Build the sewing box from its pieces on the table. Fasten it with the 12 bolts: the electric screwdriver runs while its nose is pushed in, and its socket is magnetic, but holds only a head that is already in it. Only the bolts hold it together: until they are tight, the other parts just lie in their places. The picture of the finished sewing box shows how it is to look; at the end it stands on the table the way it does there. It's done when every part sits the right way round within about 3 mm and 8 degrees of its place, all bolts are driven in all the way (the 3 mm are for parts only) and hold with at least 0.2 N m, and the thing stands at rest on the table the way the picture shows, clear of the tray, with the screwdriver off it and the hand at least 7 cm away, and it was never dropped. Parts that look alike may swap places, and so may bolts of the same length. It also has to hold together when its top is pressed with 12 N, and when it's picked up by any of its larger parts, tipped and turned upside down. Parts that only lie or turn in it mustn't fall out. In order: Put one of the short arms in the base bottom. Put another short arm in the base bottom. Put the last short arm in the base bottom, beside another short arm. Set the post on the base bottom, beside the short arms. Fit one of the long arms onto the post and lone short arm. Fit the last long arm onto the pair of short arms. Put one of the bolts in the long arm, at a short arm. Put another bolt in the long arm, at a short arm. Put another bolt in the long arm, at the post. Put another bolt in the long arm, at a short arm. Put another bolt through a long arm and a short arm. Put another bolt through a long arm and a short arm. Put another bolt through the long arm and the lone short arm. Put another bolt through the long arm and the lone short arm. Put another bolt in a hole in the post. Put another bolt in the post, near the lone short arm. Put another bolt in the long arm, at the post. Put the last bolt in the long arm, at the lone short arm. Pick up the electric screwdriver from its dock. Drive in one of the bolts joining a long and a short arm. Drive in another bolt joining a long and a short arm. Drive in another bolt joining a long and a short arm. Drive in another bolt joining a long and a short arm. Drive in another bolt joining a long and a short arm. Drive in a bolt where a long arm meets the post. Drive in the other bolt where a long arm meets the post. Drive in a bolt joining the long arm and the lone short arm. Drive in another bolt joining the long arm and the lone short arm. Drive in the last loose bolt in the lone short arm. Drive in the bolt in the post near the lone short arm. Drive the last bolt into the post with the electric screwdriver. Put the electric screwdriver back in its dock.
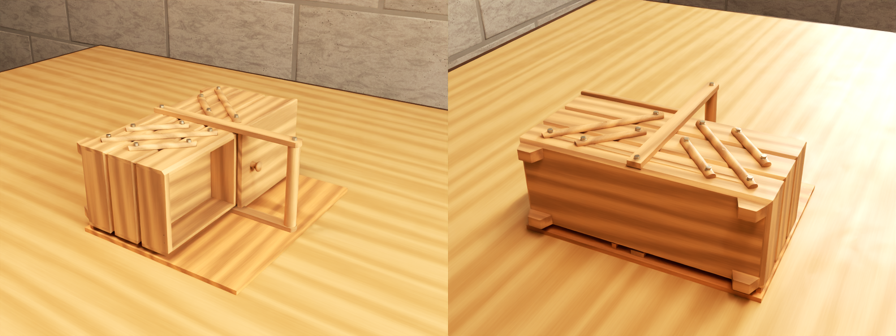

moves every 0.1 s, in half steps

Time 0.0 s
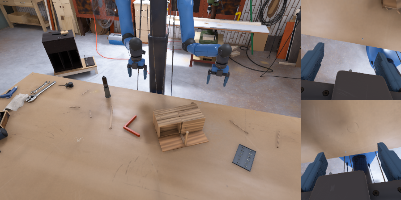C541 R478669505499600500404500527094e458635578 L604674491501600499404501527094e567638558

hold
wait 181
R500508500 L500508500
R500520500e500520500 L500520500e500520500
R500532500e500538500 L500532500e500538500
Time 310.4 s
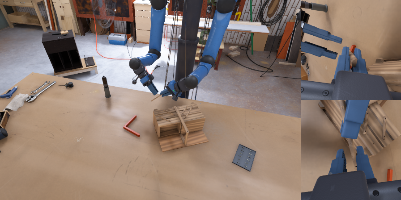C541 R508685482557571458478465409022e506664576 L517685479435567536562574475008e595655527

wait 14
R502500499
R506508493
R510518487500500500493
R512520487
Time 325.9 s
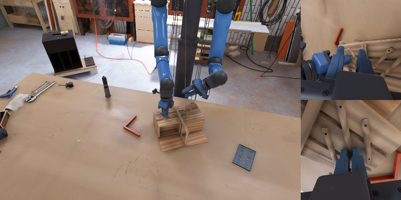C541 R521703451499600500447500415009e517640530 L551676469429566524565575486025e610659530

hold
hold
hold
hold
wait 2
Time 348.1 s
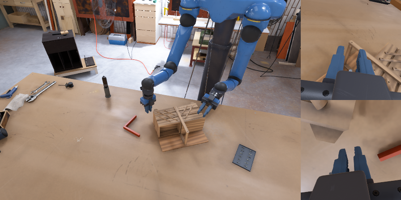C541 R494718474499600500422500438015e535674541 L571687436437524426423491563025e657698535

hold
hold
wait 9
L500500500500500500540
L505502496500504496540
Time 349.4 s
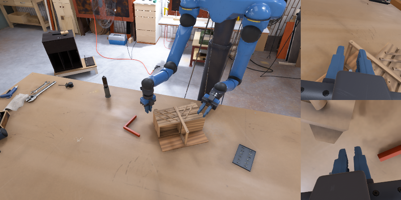C541 R494718474500600500422500438015e535674541 L571687436437524426423491563025e657698535

L511506489501508491540
L520512481500514485538
L528516474500520478500
L530518468499524477500
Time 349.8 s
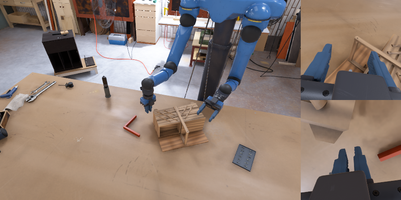C541 R494718474500600500422500438015e535674541 L575689431433532433429499571070e655698533

L532520468498524475500
L532518468500524474500
L534518467500526474500
L536520466500526472500
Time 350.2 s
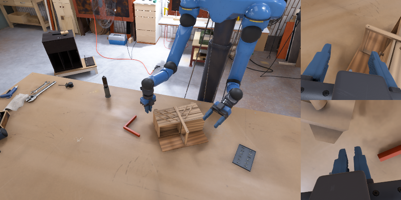C541 R494718474500600500422500438015e535674541 L583694424429545446445512583070e651698523

L536522466500524472500
L536520466500524474500
L536520466500524474500
L538520465500524472500
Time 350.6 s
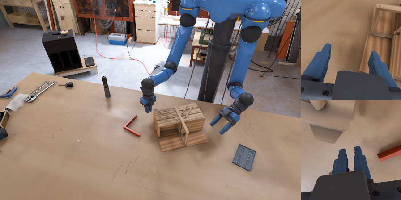C541 R494718474500600500422500438015e535674541 L591699416431560460465521591070e649696510

L538520465500524472500
L538520465500524472500
L539522467500524474500
L539520469500524474500
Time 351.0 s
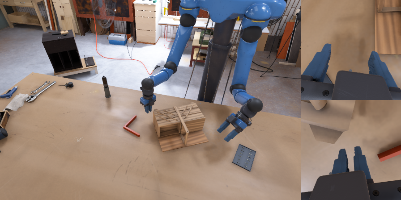C541 R494718474500600500422500438015e535674541 L599704409438574472488526596070e648691497

L541518468500524472500
L541518468500524472500
L541518468500524474500
L540518467500524474500
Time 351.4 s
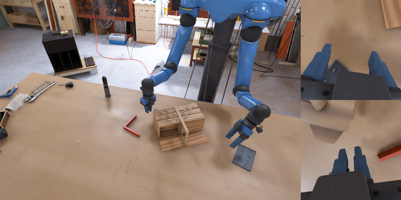C541 R494718474500600500422500438015e535674541 L608708402450585483512526596070e648686485

L540518465500524472500
L540516465498526473500
L542516464498526475500
L542516464500524472500
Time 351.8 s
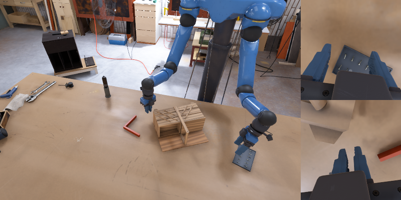C541 R494718474500600500422500438015e535674541 L617712394466594491536522591070e647678475

L541516462500524472500
L540516465498522475500
L539514467499522477500
L533512474499518481500
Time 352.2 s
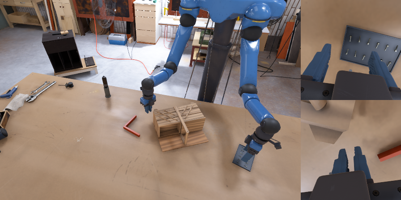C541 R494718474500600500422500438015e535674541 L626716386484599496555512583070e646670466

L521506483499510487500
L512504491499506492500
hold
hold
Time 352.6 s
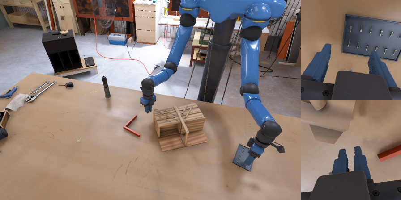C541 R494718474500600500422500438015e535674541 L629717383490599496560509579070e645667464

hold
hold
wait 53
L501502502500498500460
L501512508502494495460
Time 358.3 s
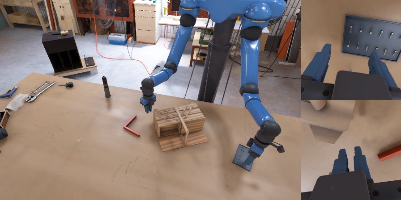C541 R494718474500600500422500438015e535674541 L629718384491600496559508580070e645668464

L503528514505490491460
L502542516506488489500
L502550516504488490460
L502546510503492492469
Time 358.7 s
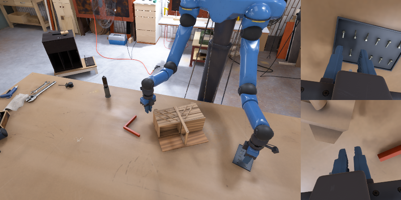C541 R494718474500600500422500438015e535674541 L630727387499600500553501585030e644669465

L502534506
L501516502
hold
hold
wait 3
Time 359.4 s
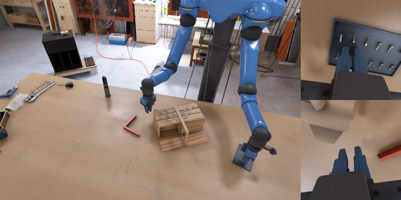C541 R494718474500600500422500438015e535674541 L630731387499600500552500585009e643669465

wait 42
L500500500
L502506499500498500500
L501512497499496498500
L499514498
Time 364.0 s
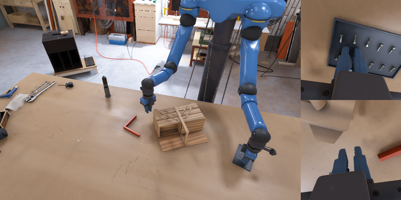C541 R494718474500600500422500438015e535674541 L630733387500600500551500586009e643668465

L498512501
L500506500
hold
hold
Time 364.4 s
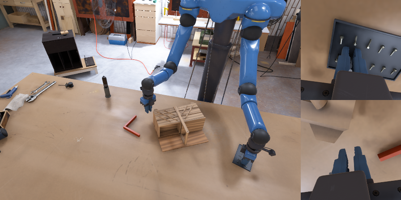C541 R494718474500600500422500438015e535674541 L630733387500600500551500586009e643668464

L501502502500500500491
hold
hold
hold
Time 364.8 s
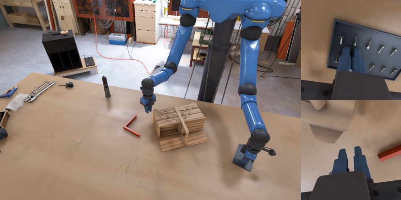C541 R494718474500600500422500438015e535674541 L630733387500600500551500586002e643668465

hold
hold
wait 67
R500500500500500500496
R502498499496500501500 L500492500
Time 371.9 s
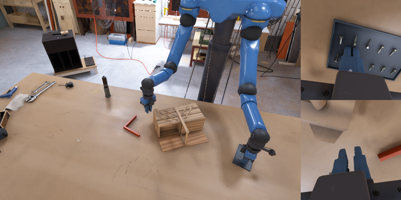C541 R494718474500600500422500438015e535674541 L630733387500600500551500586002e643668465

R506492500491500506500 L500474500
R513484501485502510500 L488458503501496504500
R520478503478502515500 L468454506501490508500
R524474501473502517500 L442454510503484512500
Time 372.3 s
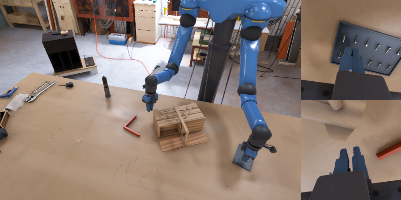C541 R497715474492599489422487439011e539680546 L627726387497600500547501588002e642669465

R524470501471502518500 L418456516505476517500
R524470501471502520500 L405456516508472520500
R524470501471502520500 L403454517511474522500
R525468503471502520500 L405452521513476521500
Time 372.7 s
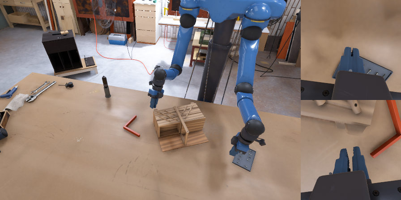C541 R502708474477592468424462446011e548689557 L607716391482598504529502596002e637667465

R527468504471500520500 L405454527514476518500
R525468503471500518500 L408452533516476517500
R525466503469502519500 L413448535516478517500
R525466503469502519500 L417444540519480516500
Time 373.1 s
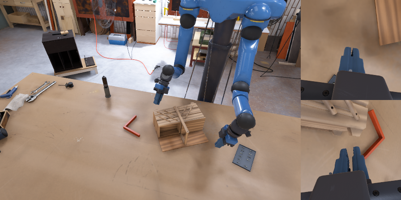C541 R508701475464578448431441458011e556694569 L586705397468594510512494599002e631665465

R525466503471502518500 L418444548523482514500
R526466505471502520500 L421446555524484512500
R527466504470502521500 L423448561527486509500
R527466504470502521500 L425452565529486508500
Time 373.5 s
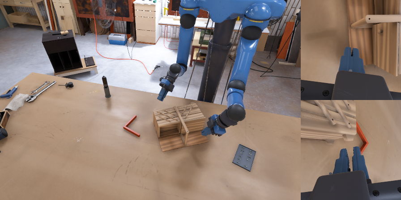C541 R514693476453558433441423475011e563697581 L568693409457588521500476597002e625663466

R527466504471502520500 L425458567531486507500
R527464504471502518500 L424466569533486506500
R528464506469502519500 L422472570535486506500
R528466506470502521500 L423480572535486506500
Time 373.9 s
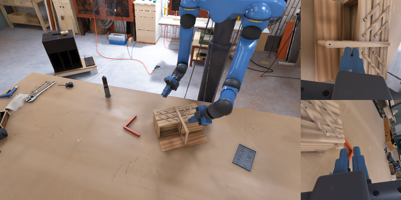C541 R520686477445534424453412495011e566698593 L551686424450578537491453588002e618662468

R527464509471502520500 L423488572535486506500
R519468505474500517500 L427494570536488503500
R508476499478500515500 L433496568535490501500
R494488491485500510500 L439498568534490499500
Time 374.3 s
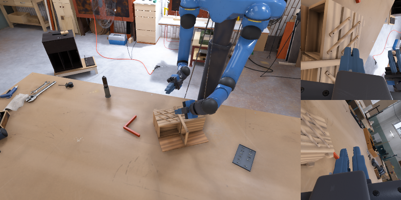C541 R524679477441511420465407513011e567698599 L534684440444565551485431571002e612663473

R482500488 L444500570535490497500
R481502490 L450496570536492494500
R490502496 L456494567536492492500
L459494564535494490500
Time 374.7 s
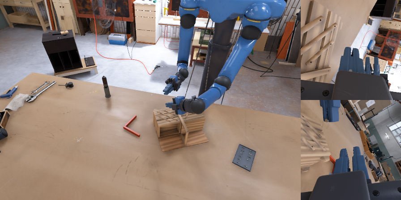C541 R521679475441508419467407515011e567698598 L523683455443552564477415548002e608664477

L461494565535494490500
L466492561533494491500
L471494557532496489500
L477494546527498491500
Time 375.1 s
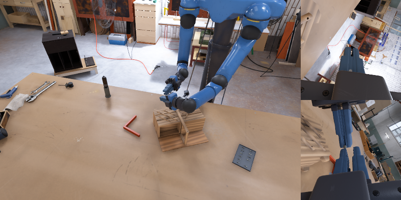C541 R521679475441508419467407515011e567698598 L515682468444538573469408524002e604665481

L484494530517498493500
L491496516509498496500
hold
hold
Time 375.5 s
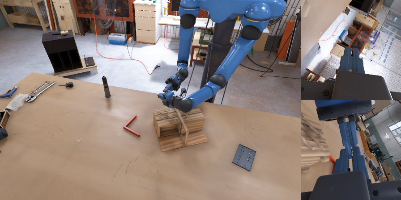C541 R521679475441508419467407515011e567698598 L512681473444533576466407515002e603665483

hold
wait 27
R500500500
R494502496
R486504491
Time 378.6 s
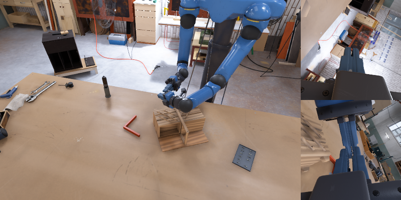C541 R521679475441508419467407515011e567698597 L513681473444533576466407516002e603665483

R484504491
R487504494
R494500496
hold
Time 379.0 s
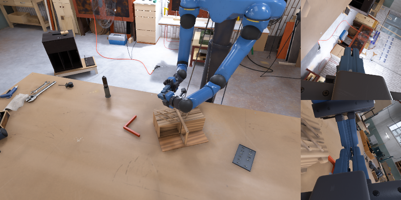C541 R518680473441508419467407515011e567698596 L512681473444533576466407516002e603665483

hold
R501500502500500500489
hold
hold
hold
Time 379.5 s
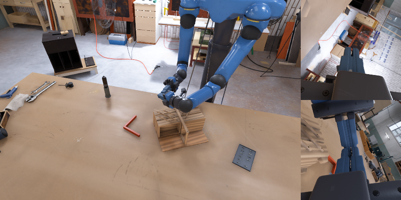C541 R518680474441508419467407515006e567698596 L513681473444534576466407516002e603665483

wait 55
L500498500502500499515
L500498500502500499508
hold
hold
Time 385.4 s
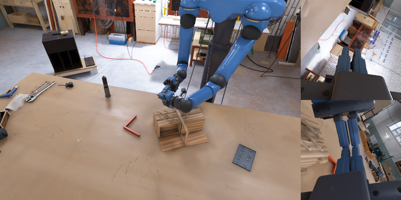C541 R518680474441508419467407515006e567698596 L512681473444533576466407515015e603665483

R503498501 L503500497
R512498502501500497500 L507496480
R513498501503500492500 L515490462496500501500
R504502490509500484500 L527490444490502506500
